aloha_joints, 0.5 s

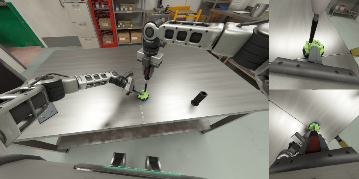R joints 95 13 -96 75 96 -86 89, 501 -29 200, 0 0 -100, -47 -88 0, 30. L joints 62 25 -91 63 138 -48 88, 490 -2 43, -7 -84 -54, -100 9 0, 0. Torso joints 411. Base. Head 5 50. Camera 116 7 519, 64 6 -77, 9 -100 0
[1.084, 0.441, -1.595, 1.095, 2.415, -0.837, 1.528, 0.00, 1.649, 0.230, -1.679, 1.300, 1.669, -1.504, 1.554, 0.27, 0.411, 0.000, 0.000, 0.000, 0.088, 0.874]

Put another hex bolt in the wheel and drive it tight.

[1.079, 0.435, -1.598, 1.083, 2.412, -0.838, 1.523, 0.00, 1.676, 0.253, -1.682, 1.408, 1.685, -1.503, 1.637, 0.18, 0.413, 0.000, 0.000, 0.000, 0.088, 0.873]
